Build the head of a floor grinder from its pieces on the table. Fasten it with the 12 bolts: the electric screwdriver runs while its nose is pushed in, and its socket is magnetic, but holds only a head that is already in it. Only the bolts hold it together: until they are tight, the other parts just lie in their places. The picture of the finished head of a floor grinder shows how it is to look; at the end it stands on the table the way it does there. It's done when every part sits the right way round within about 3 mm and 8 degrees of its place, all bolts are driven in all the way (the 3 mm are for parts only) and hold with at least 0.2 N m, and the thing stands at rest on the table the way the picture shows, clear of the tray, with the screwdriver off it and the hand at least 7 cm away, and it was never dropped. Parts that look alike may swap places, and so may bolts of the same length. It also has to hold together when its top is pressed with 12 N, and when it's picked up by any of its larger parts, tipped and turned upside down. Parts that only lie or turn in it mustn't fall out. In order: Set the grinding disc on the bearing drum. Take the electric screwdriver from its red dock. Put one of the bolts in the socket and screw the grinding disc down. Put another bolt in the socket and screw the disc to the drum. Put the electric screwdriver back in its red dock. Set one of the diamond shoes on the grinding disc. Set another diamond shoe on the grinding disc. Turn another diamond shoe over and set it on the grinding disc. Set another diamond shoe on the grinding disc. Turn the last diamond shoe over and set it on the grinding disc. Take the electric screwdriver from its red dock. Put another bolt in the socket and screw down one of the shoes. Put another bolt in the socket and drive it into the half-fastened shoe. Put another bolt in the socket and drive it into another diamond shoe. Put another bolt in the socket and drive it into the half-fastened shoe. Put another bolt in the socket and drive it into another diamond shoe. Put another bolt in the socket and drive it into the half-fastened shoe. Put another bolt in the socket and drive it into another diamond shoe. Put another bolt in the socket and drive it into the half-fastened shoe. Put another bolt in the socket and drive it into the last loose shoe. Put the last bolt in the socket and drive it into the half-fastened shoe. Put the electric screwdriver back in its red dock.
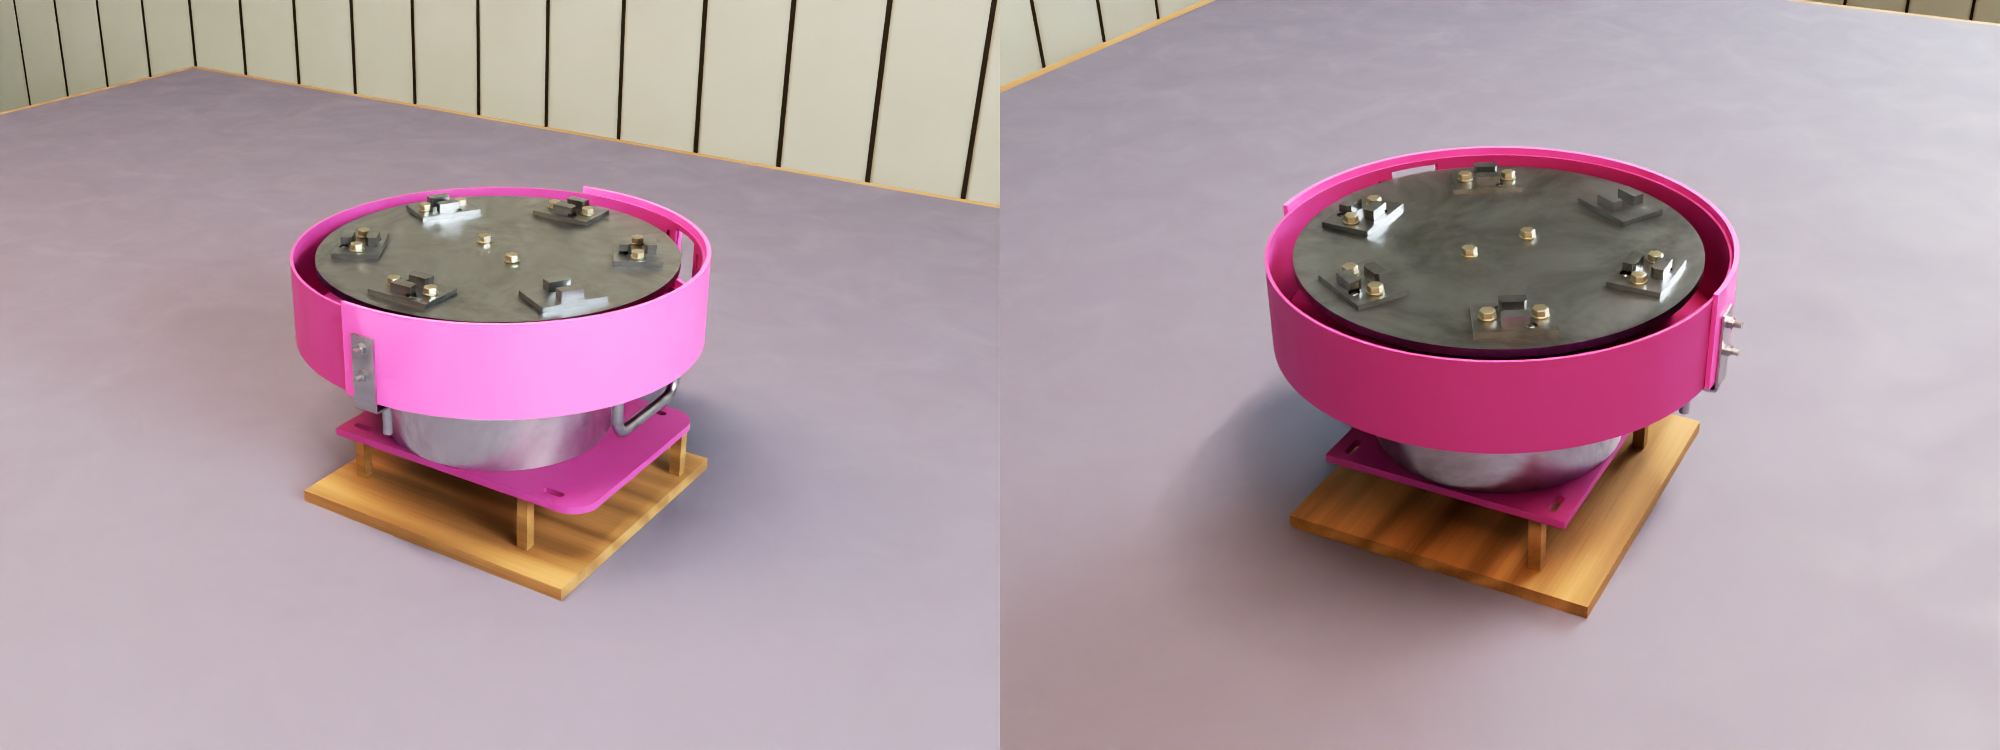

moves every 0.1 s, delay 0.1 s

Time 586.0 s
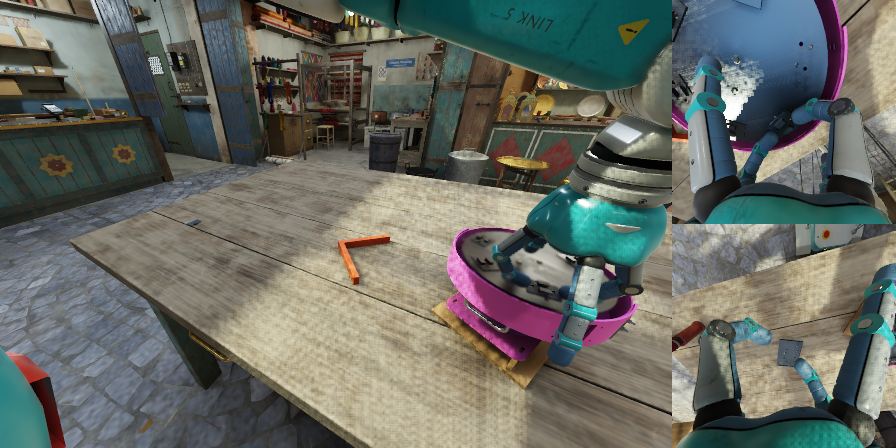C530 R610512241501600500496500600038t500474611i597500608m500526612r404500608e632467173 L562549297504600509588500453026t500520611i581500619m500481611r419500619e495472316 E535530

hold
hold
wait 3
L499500500
L499501500
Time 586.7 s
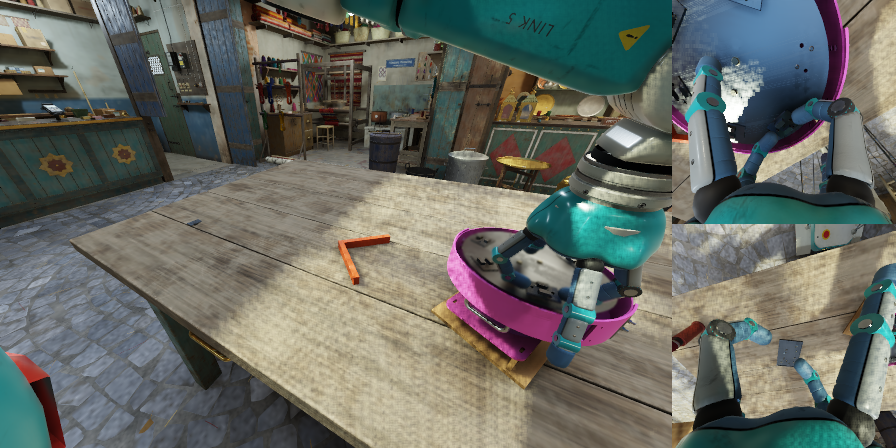C530 R610512241501600500496500600038t500474611i597500608m500526612r404500608e632467173 L562549297504599509588500453026t500520611i581500619m500481611r419500619e495472316 E535530

L499501500
hold
L499500499
L499501499
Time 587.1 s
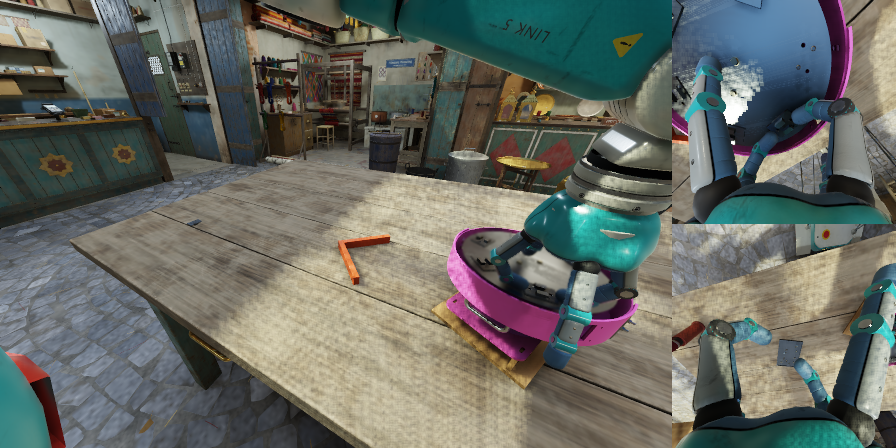C530 R610512241501600500496500600038t500474611i597500608m500526612r404500608e632467173 L562550297504599509588500453026t500520611i581500619m500481611r419500619e495472316 E535530

hold
hold
hold
hold
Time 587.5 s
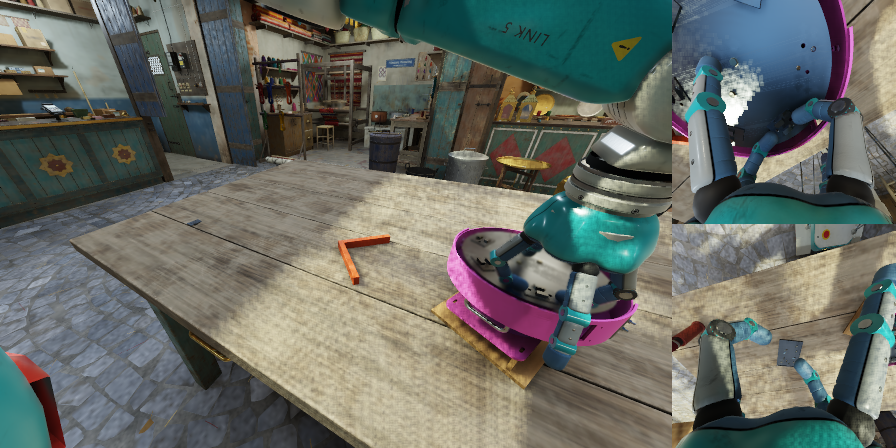C530 R610512241501600500496500600038t500474611i597500608m500526612r404500608e632467173 L562551297505599509588500453026t500520611i581500619m500481611r419500619e495473316 E535530

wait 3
Lt500497498m500504498
Lt500499499m500501499
Lt500501500m500499500
Lt500502500m500497500
Lt500503500
hold
L500498499
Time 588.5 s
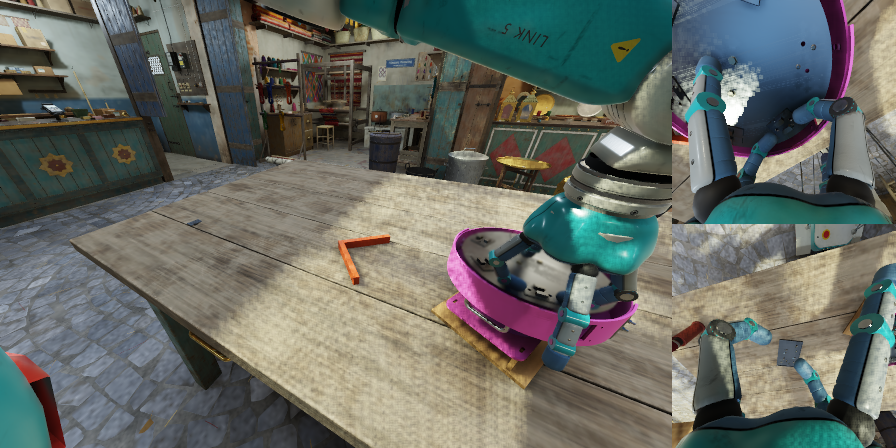C530 R610512241501600500496500600038t500474611i597500608m500526612r404500608e632467173 L561551297504600509588500453029t500522611i582500619m500480611r419500619e495473316 E535530

L500497499
L500495499t500501501
L498491499t500500501i503500498m500499500r497500499
L495489499499500500500t500499500i508500494r492500495
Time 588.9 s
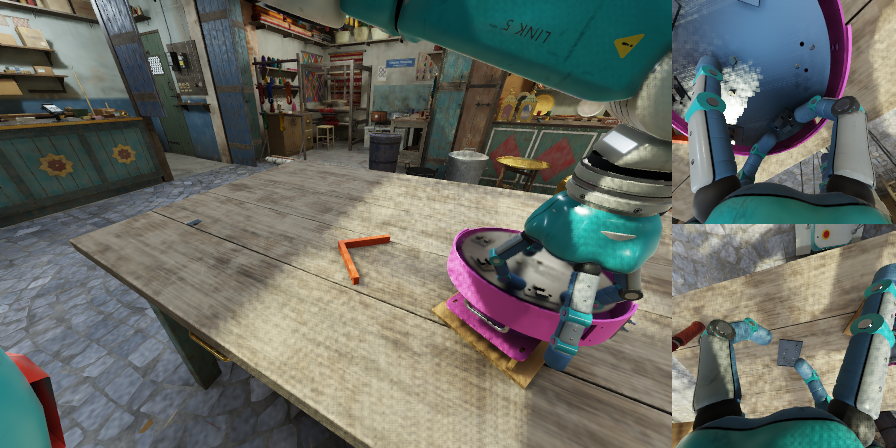C530 R610512241501600500496500600038t500474611i597500608m500526612r404500608e632467173 L561550297504600509588500452032t500524611i582500619m500479611r419500619e495472316 E535530

L490489497498500499500i510500493r491500494
L486489495498500499500i511500492r490500493
L483490493497500499500r491500494
L483491493497500499500i505500496
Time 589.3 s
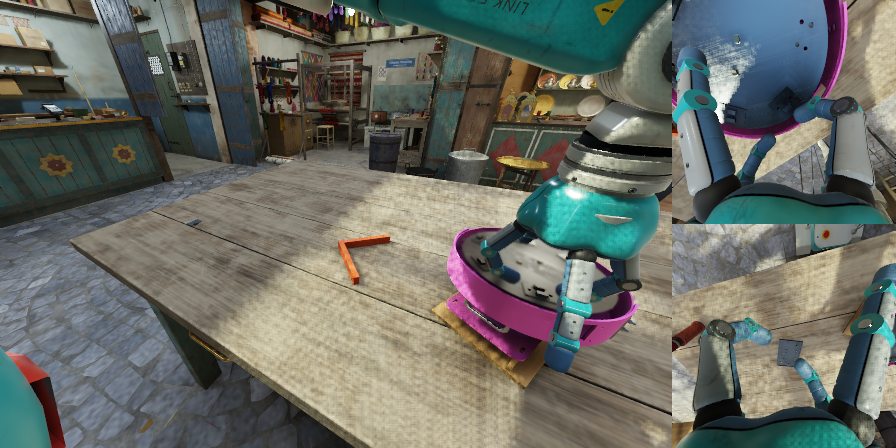C530 R610512241501600500496500600038t500474611i597500608m500526612r404500608e632467173 L557546295505600506588498452032t500523611i592500612m500478611r409500613e492470320 E535530

L486494495498500499500r496500497
L491496496498500499500i502500498
L495497497
hold
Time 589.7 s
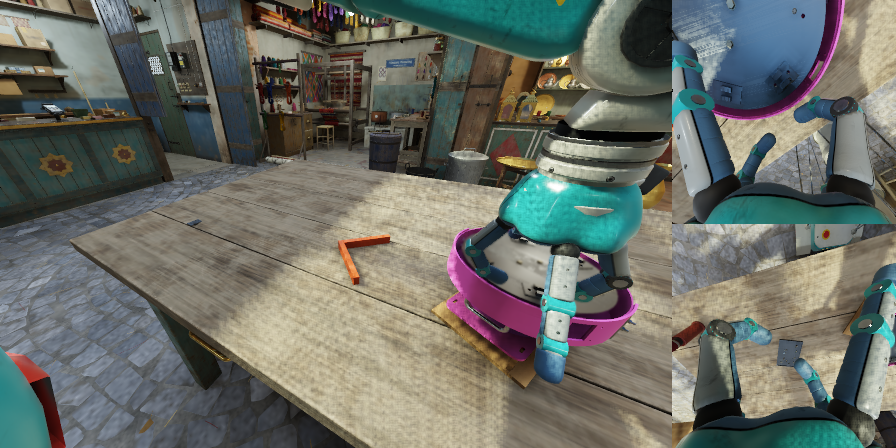C530 R610512241501600500496500600038t500474611i597500608m500526612r404500608e632467173 L552544293507600503588495452032t500523611i595500609m500478611r404500608e487468324 E535530

hold
hold
hold
hold
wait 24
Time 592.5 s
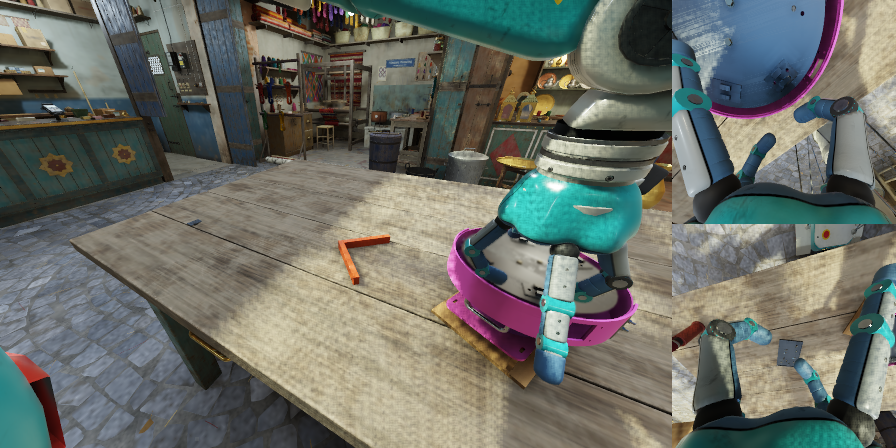C530 R610512241501600500496500600038t500474611i597500608m500526612r404500608e632467173 L551544293507600503588495452032t500523611i596500608m500478611r404500608e487468324 E535530

hold
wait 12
L499495500
L498489500
L493482503
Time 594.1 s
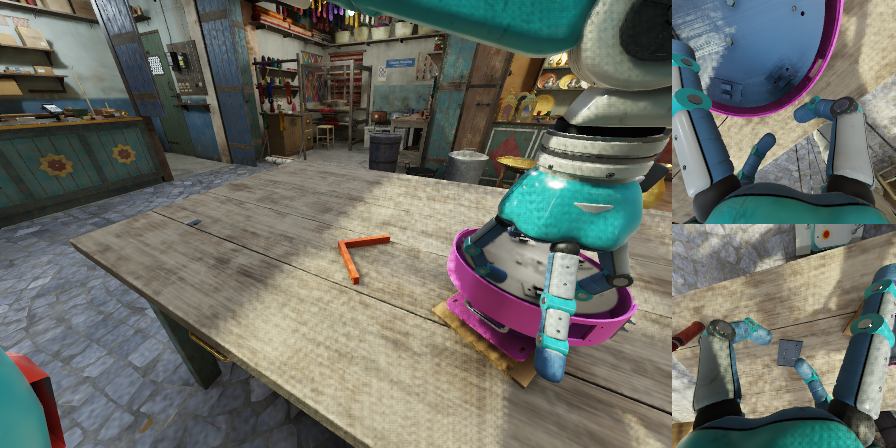C530 R610512241501600500496500600038t500474611i597500608m500526612r404500608e632467173 L551543293507600503588495452032t500523611i596500608m500478611r404500608e487467324 E535530

L485477507500500501500
L475475511
L467475515500500501500
L462476518499500502500
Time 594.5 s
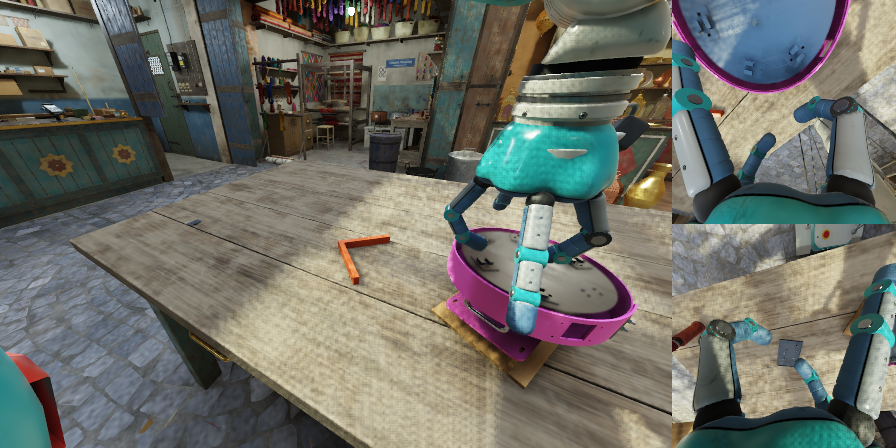C530 R610512241501600500496500600038t500474611i597500608m500526612r404500608e632467173 L543534297506600503588496452032t500523611i596500608m500478611r404500608e480462328 E535530

L460476519
L459477519500500502500
L458478519500500502500
L457479519499500502500e454484506
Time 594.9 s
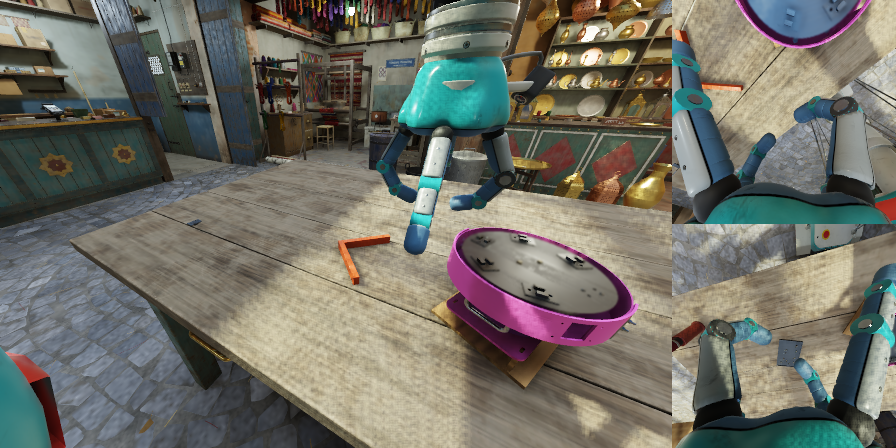C530 R610512241501600500496500600038t500474611i597500608m500526612r404500608e632467173 L525524306504600502588498452032t500523611i596500608m500478611r404500608e462454334 E535530

L457478520499500502500
L460478519500500502500
L463479516500500502500
L471483512
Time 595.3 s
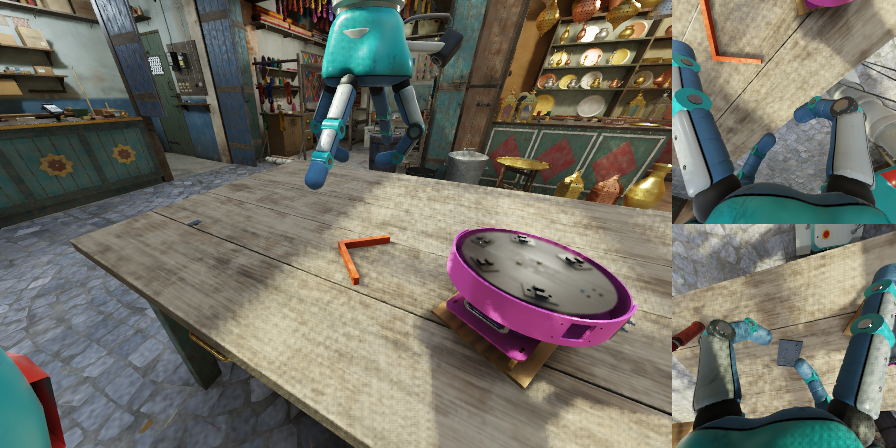C530 R610512241501600500496500600038t500474611i597500608m500526612r404500608e632467173 L507515315502600501588499453032t500523611i596500608m500478611r404500608e441448336 E535530

L480488508499500501500
L489494505
L495497502500500501500
L499498500
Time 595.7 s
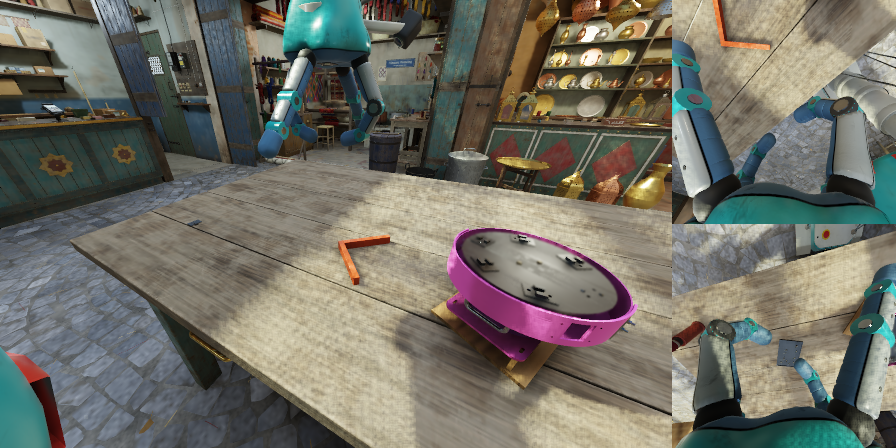C530 R610512241501600500496500600038t500474611i597500608m500526612r404500608e632467173 L500512318501600500588500453032t500523611i596500608m500478611r404500608e430447335 E535530

hold
hold
hold
B502500500
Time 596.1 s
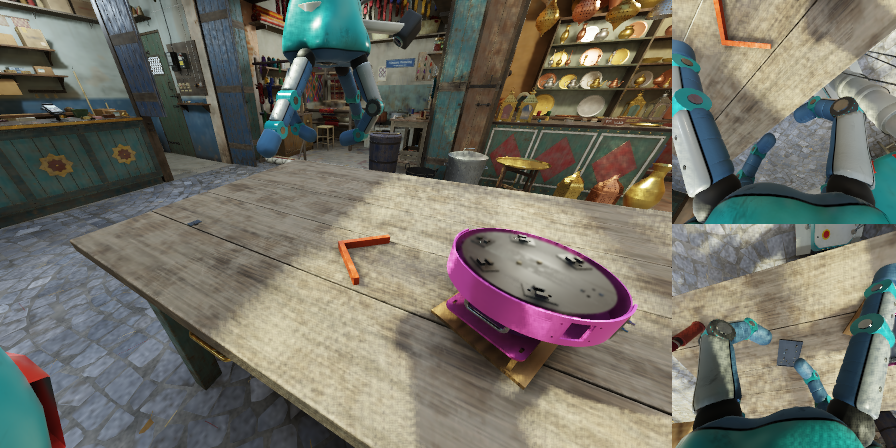C530 R610512241501600500496500600038t500474611i597500608m500526612r404500608e632467173 L500512318500600500588500453032t500523611i596500608m500478611r404500608e430447335 E535530

B512500500
B527500501
B536500501
R502500504 L501500503 B537500501
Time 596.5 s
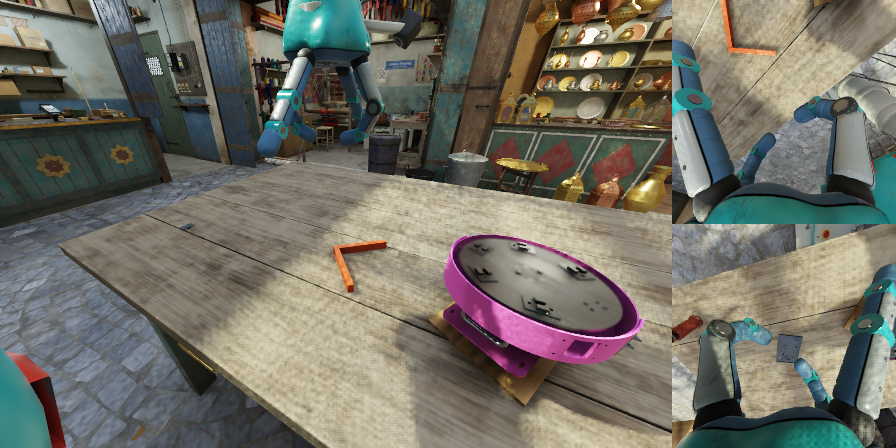C530 R610512241501600500496500600038t500474611i597500608m500526612r404500608e631467172 L500512318500600501588500453032t500523611i596500608m500478611r404500608e429447334 E535530

L498498499 B529500501
B514500501
hold
R498497495 L498497496
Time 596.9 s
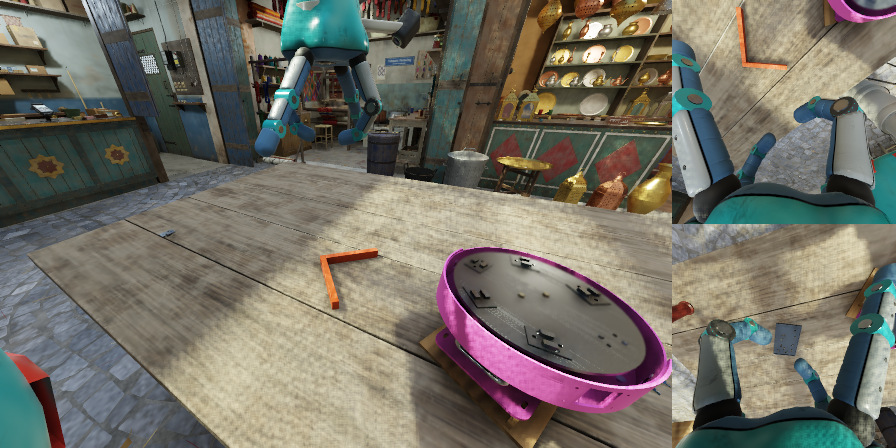C530 R609512241501600500495500600038t500474611i597500608m500526612r404500608e632467173 L499512318500600500588500453032t500523611i596500608m500478611r404500608e429446334 E535530

L501499500
hold
hold
hold
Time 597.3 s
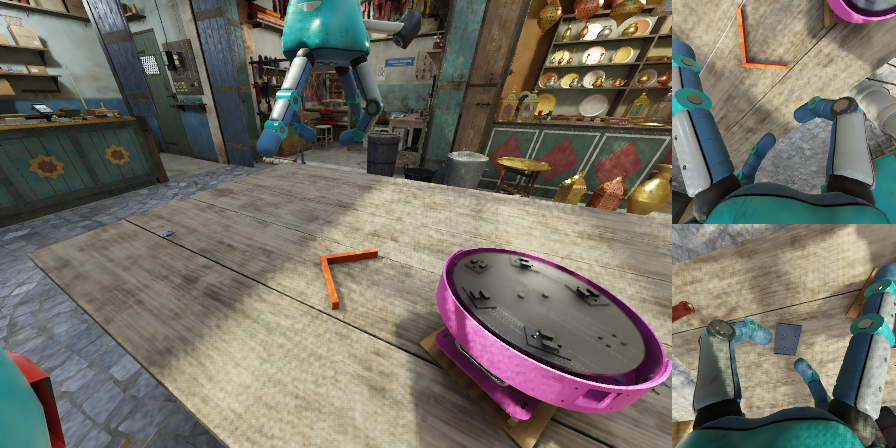C530 R610512241501600500496500600038t500474611i597500608m500526612r404500608e632467172 L500512318500600500588500453032t500523611i596500608m500478611r404500608e430446334 E535530

hold
hold
hold
hold
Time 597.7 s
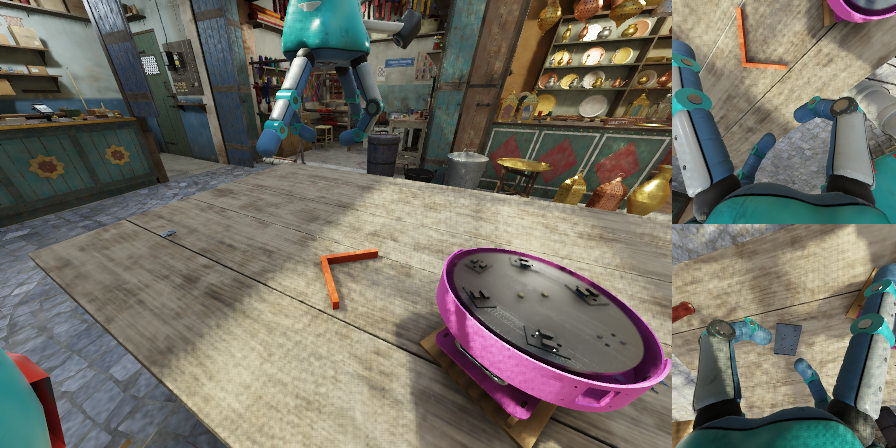C530 R610512241501600500496500600038t500474611i597500608m500526612r404500608e632467173 L500512318500600500588500453032t500523611i596500608m500478611r404500608e430446335 E535530

hold
hold
hold
hold
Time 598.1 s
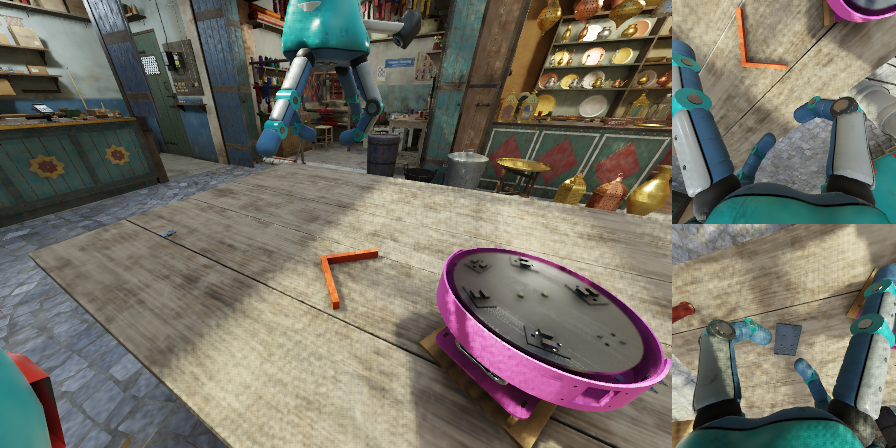C530 R610512241501600500496500600038t500474611i597500608m500526612r404500608e632467173 L500512318500600501588500453032t500523611i596500608m500478611r404500608e430446335 E535530

hold
hold
hold
hold
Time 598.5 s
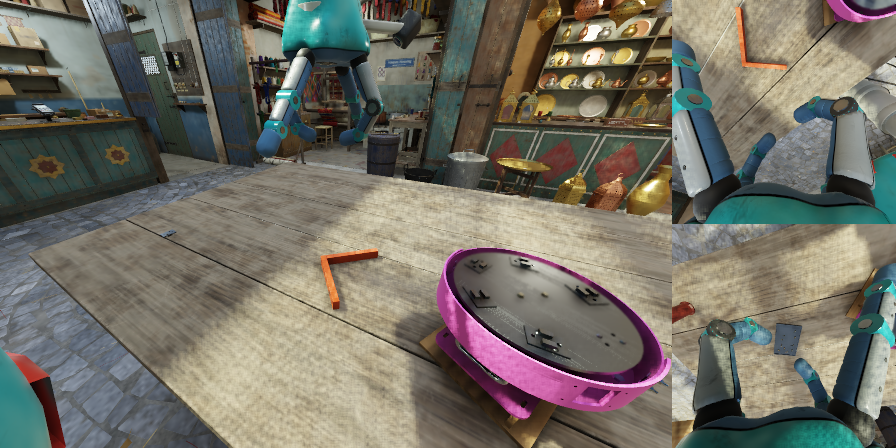C530 R610512241501600500496500600038t500474611i597500608m500526612r404500608e632467173 L500512318500600501588500453032t500523611i596500608m500478611r404500608e430447335 E535530

hold
hold
hold
hold
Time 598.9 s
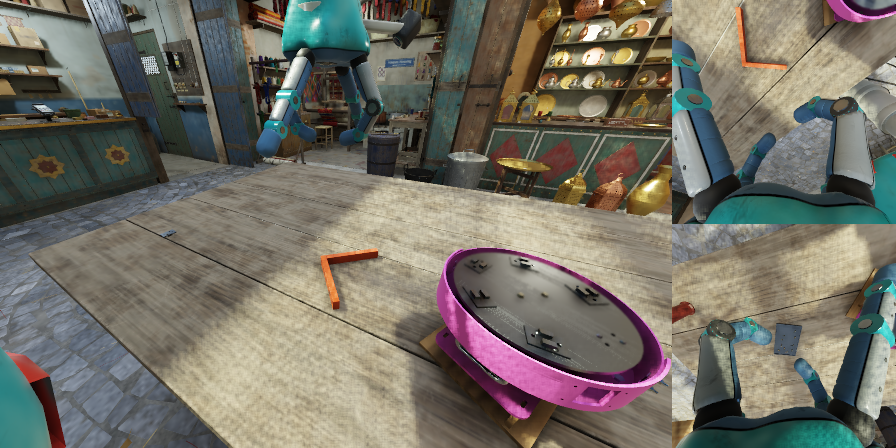C530 R610512241501600500496500600038t500474611i597500608m500526612r404500608e632467173 L500512318500600501588500453032t500523611i596500608m500478611r404500608e430447335 E535530

hold
hold
hold
hold
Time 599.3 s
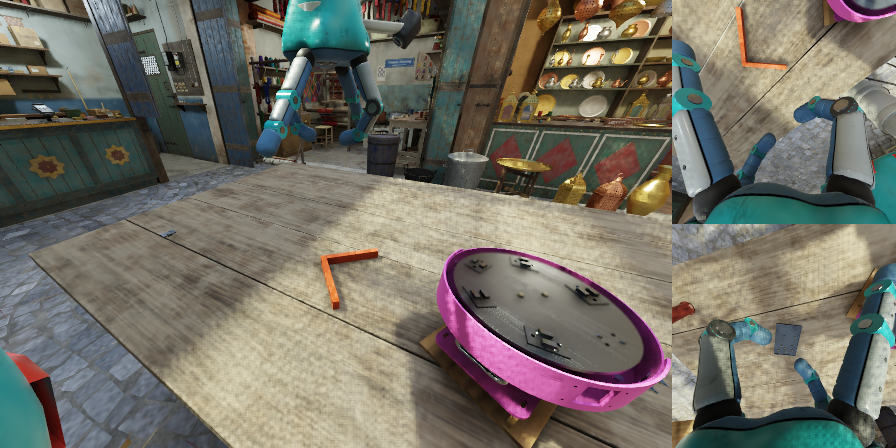C530 R610512241501600500496500600038t500474611i597500608m500526612r404500608e632467173 L500512318500600501588500453032t500523611i596500608m500478611r404500608e430447335 E535530

hold
L498498500
L496496501500499500500
L489497503500498500500
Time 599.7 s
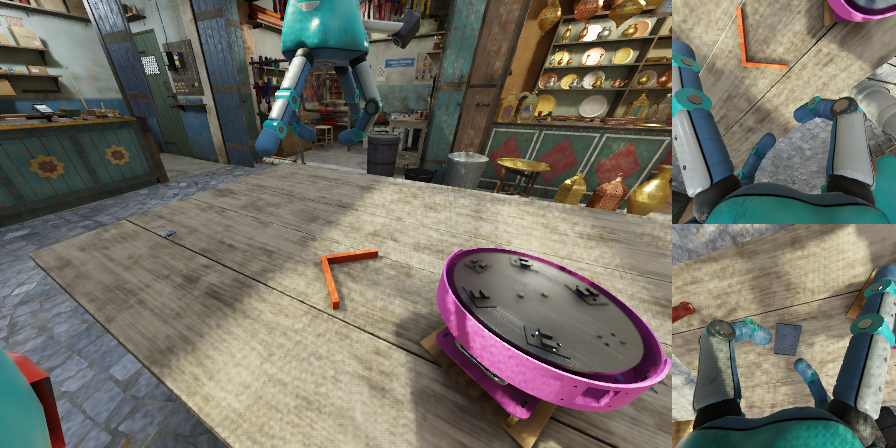C530 R610512241501600500496500600038t500474611i597500608m500526612r404500608e632467173 L499511318500600501588500453032t500523611i596500608m500478611r404500608e430446335 E535530

L479502507501496500500
L469509510501494499500
L461517512501493499500
L456523513501492499500
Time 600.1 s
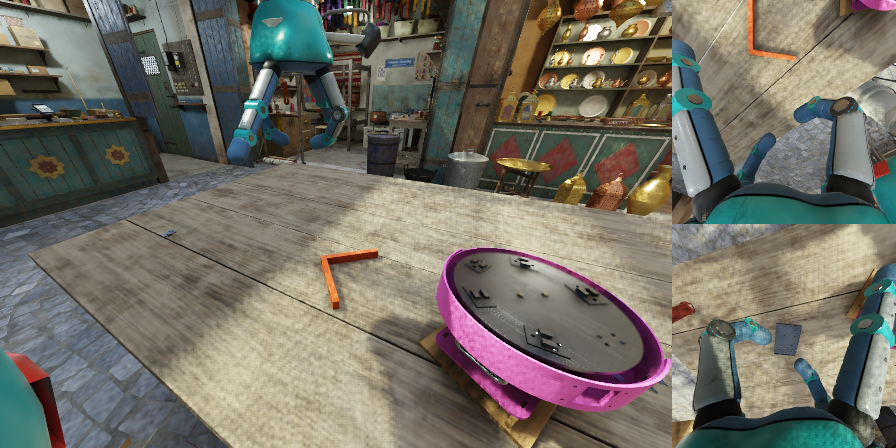C530 R610512241501600500496500600038t500474611i597500608m500526612r404500608e632467173 L489514322501600502591500459032t500523611i596500608m500478611r404500608e420447333 E535530

L455524513502491499500
L455523514502491499500
L454524515501492499500
L454524515501492499500
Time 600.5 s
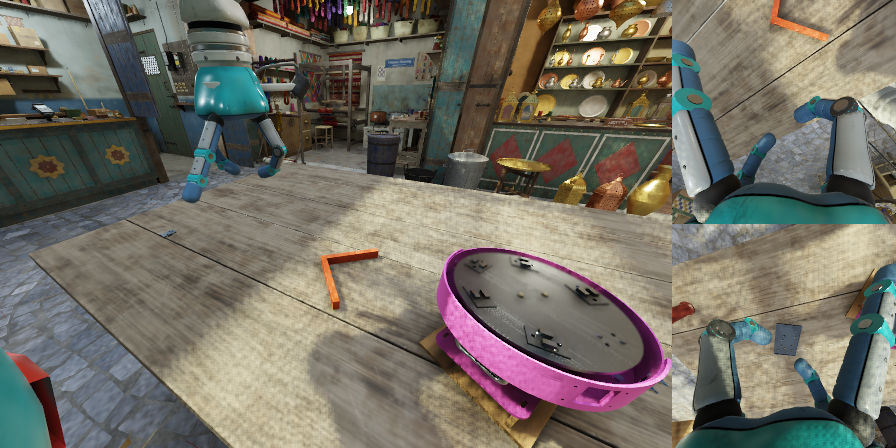C530 R610512241501600500496500600038t500474611i597500608m500526612r404500608e632467173 L469526329502600504596499472032t500523611i596500608m500478611r404500608e401451326 E535530

L455523514501491499500
L456523513501491500500
L456524514502491500500
L455524515502491499500m500499500
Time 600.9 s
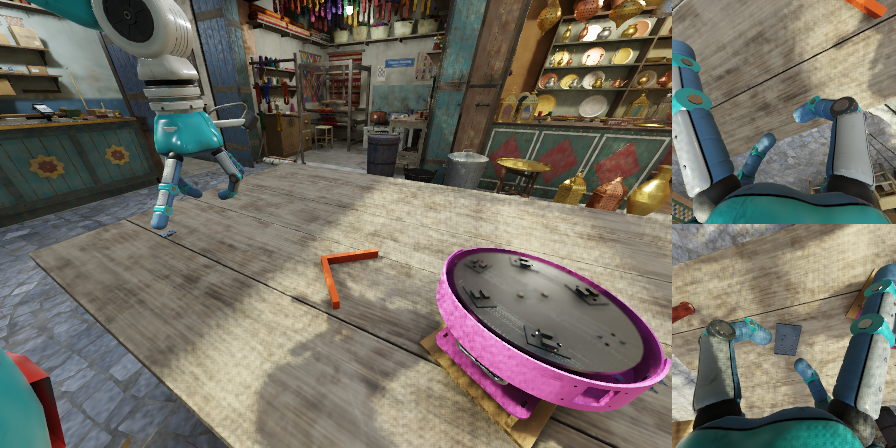C530 R610512241501600500496500600038t500474611i597500608m500526612r404500608e632467173 L449537335502600505599498485032t500523611i596500608m500478611r404500608e387452315 E535530

L454524517501492498500
L454524517501492499500
L454524517501491499500
L453524517502491499500
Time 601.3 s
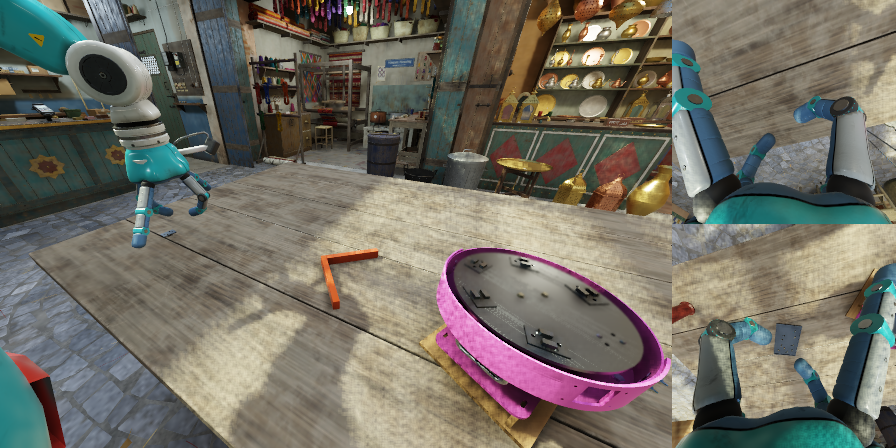C530 R610512241501600500496500600038t500474611i597500608m500526612r404500608e632467173 L429549343504600507600497498032t500523611i596500608m500477611r404500608e380451307 E535530

L453525516502491499500
L454526516501491498500
L455527517501492498500
L455527517501492499500
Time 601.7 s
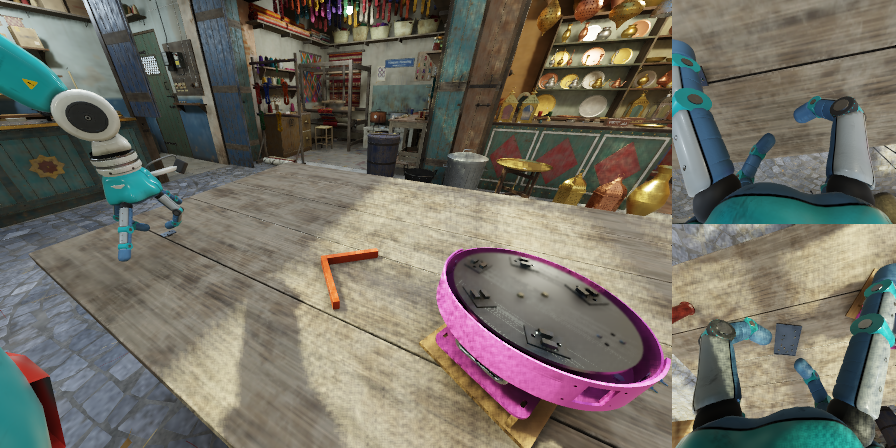C530 R610512241501600500496500600038t500474611i597500608m500526612r404500608e632467173 L409561350505599510599494511032t500523611i596500608m500477611r404500608e379452306 E535530

L454525517501491499500
L455523516502491498500e507515513
L460523513502493499500
L469519511501495499500
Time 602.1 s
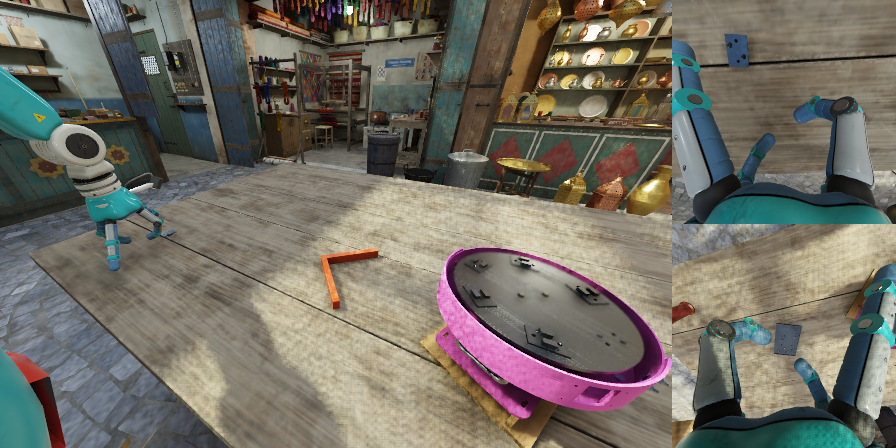C530 R610511241501600500496500600038t500474611i597500608m500526612r404500608e632467173 L389572358506599512597491524032t500523611i596500608m500477611r404500608e381458310 E535530

L480515505500497499500
L490508503501498500500
L497502501
L500499500500500500500
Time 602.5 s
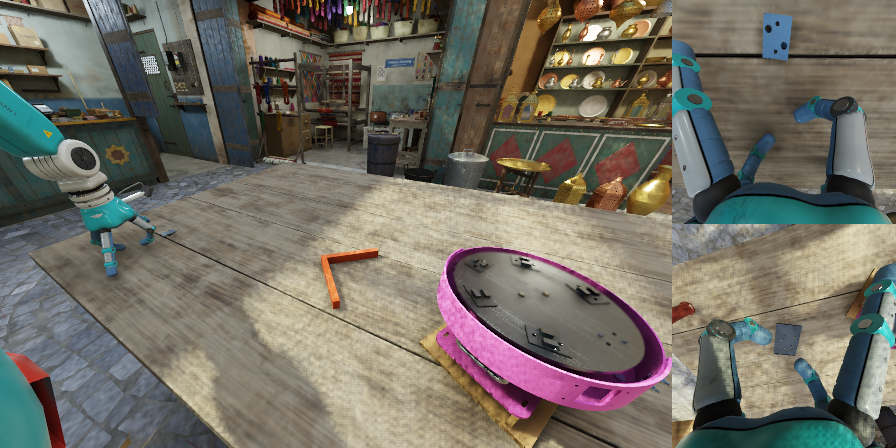C530 R610511241501600500496500600038t500474611i597500608m500526612r404500608e632467173 L382578360506599513596491528032t500523611i596500608m500477611r404500608e382465314 E535530

L500499499
hold
hold
hold
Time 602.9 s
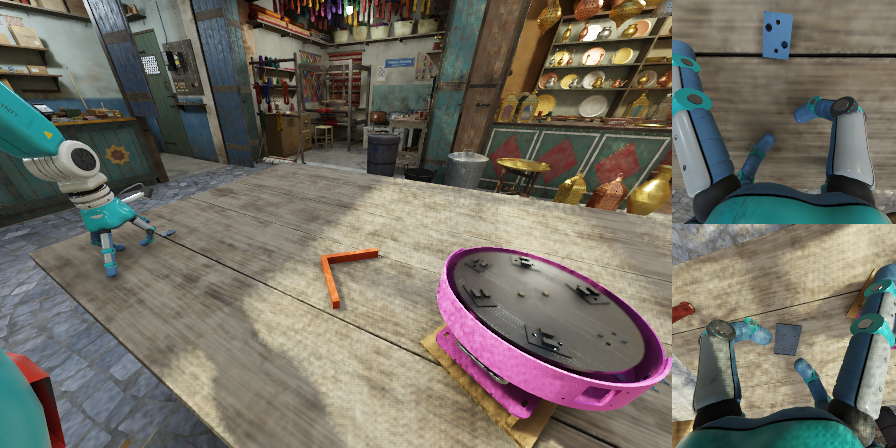C530 R610511241501600500496500600038t500474611i597500608m500526612r404500608e632467173 L381579360506599513596491528032t500523611i596500608m500477611r404500608e382465314 E535530

hold
hold
hold
hold
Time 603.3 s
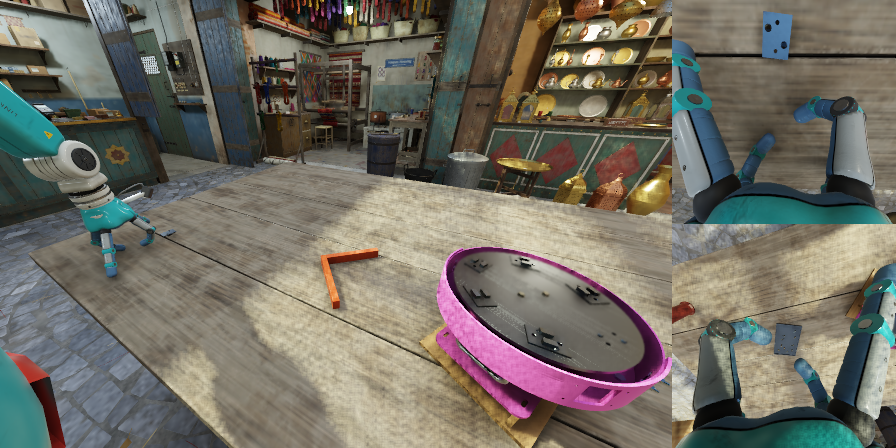C530 R610511241501600500496500600038t500474611i597500608m500526612r404500608e632467173 L382579360506599513596491528032t500523611i596500608m500477611r404500608e382465314 E535530

hold
hold
hold
hold
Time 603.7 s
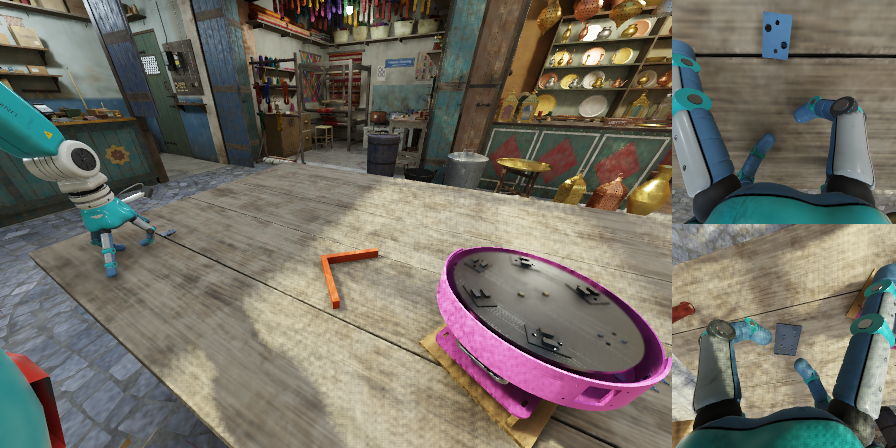C530 R610511241501600500496500600038t500474611i597500608m500526612r404500608e632467173 L382578360506599513596491528032t500523611i596500608m500477611r404500608e382465314 E535530

hold
hold
hold
hold
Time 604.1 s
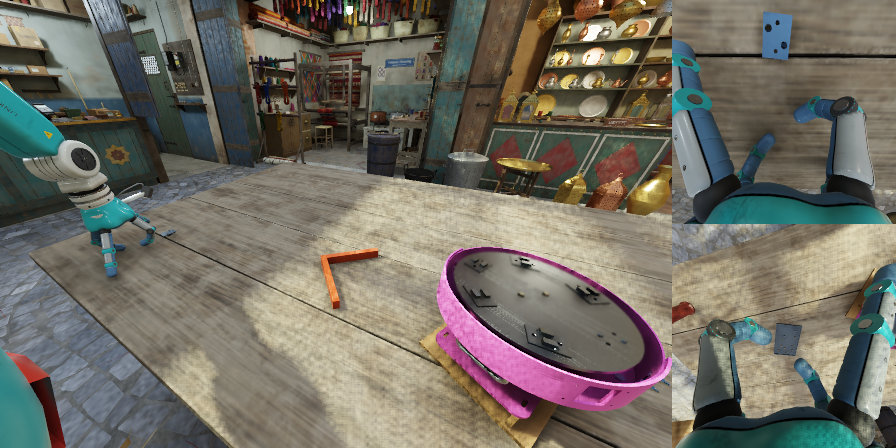C530 R610511241501600500496500600038t500474611i597500608m500526612r404500608e632467173 L382578360506599513596491528032t500523611i596500608m500477611r404500608e382465314 E535530

hold
hold
hold
hold
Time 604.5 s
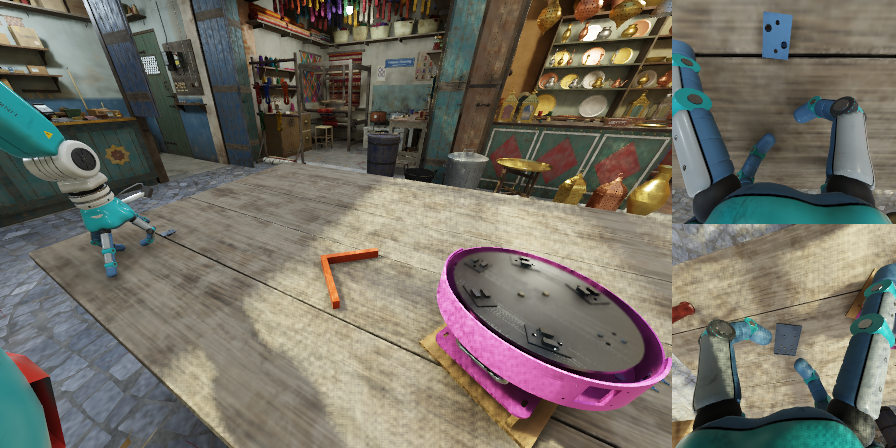C530 R610511241501600500496500600038t500474611i597500608m500526612r404500608e632467173 L382578360506599513596491528032t500523611i596500608m500477611r404500608e382465314 E535530

hold
hold
hold
hold
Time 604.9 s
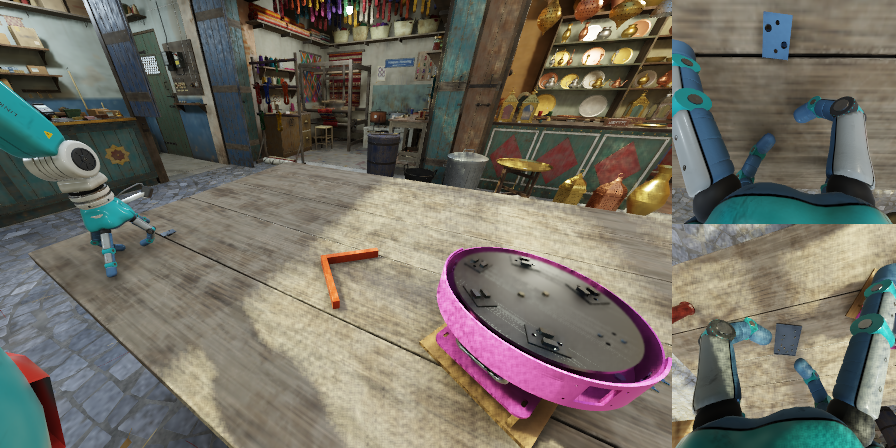C530 R610511241501600500496500600038t500474611i597500608m500526612r404500608e632467173 L382578360506599513596491528032t500523611i596500608m500477611r404500608e382465314 E535530

hold
hold
hold
hold
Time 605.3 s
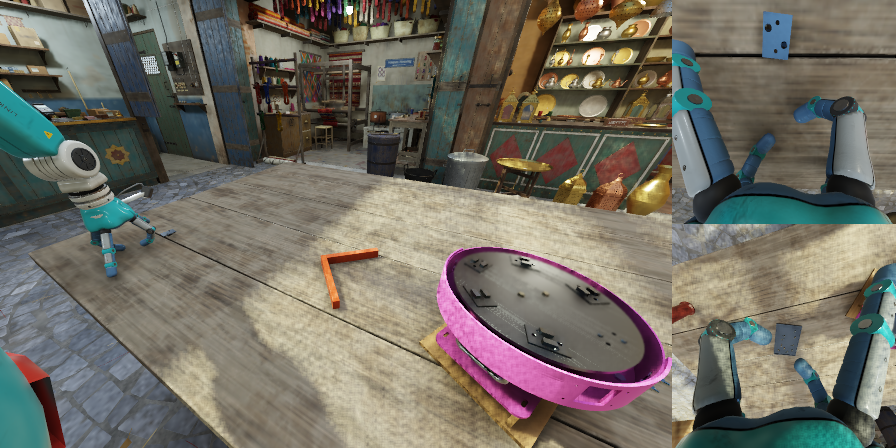C530 R610511241501600500496500600038t500474611i597500608m500526612r404500608e632467173 L382578360506599513596491528032t500523611i596500608m500477611r404500608e382465314 E535530

hold
hold
hold
hold
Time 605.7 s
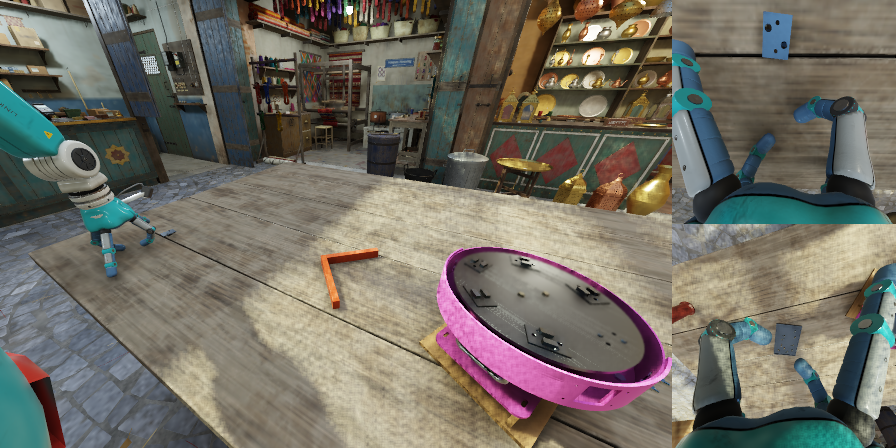C530 R610511241501600500496500600038t500474611i597500608m500526612r404500608e632467173 L382578360506599513596491528032t500523611i596500608m500477611r404500608e382465314 E535530

hold
hold
hold
hold
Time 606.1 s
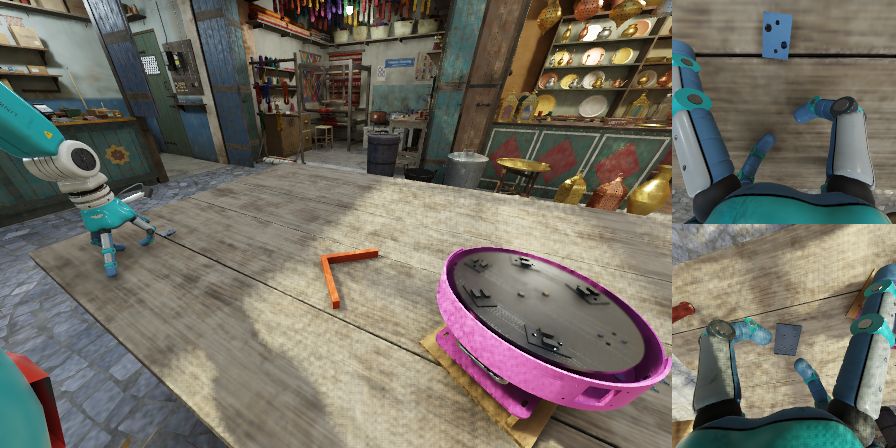C530 R610511241501600500496500600038t500474611i597500608m500526612r404500608e632467173 L382578360506599513596491528032t500523611i596500608m500477611r404500608e382465314 E535530

hold
hold
hold
hold
